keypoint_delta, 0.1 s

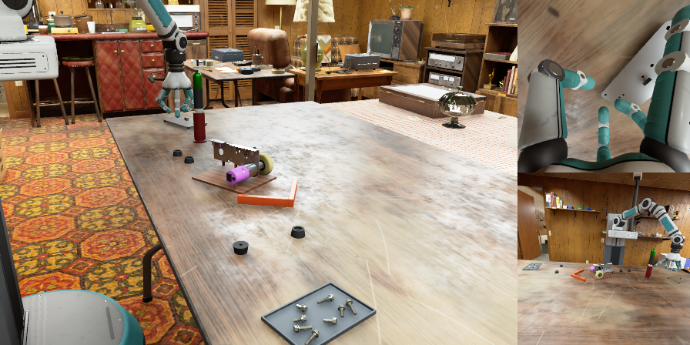R -300 371 1658, -1 100 -1, 89 1 45, 40, tips 0 -34 136, 113 -36 129, 15 20 133, -14 20 133, -113 -36 129. Base. Camera 437, 0 35 94, 100 0 0

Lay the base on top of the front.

R527500541514502498489500503t500509497i500500500m499497499r502497500l499500499 B500500500
